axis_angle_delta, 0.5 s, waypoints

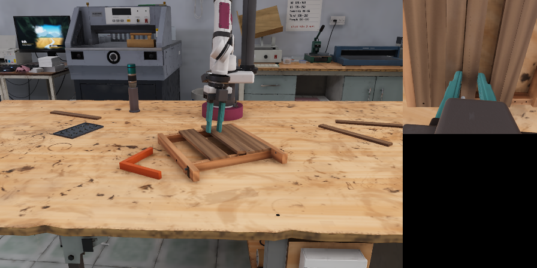R 325 -34 48, 4 -9 -100, 43 -90 10, 26. Camera 1349 -32 384, -94 -4 -33, -4 100 -1

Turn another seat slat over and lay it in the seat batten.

position: 0.0 0.1 -0.2; rotation: 0.91 0.42 0.01 3.4; gripper: 2.0
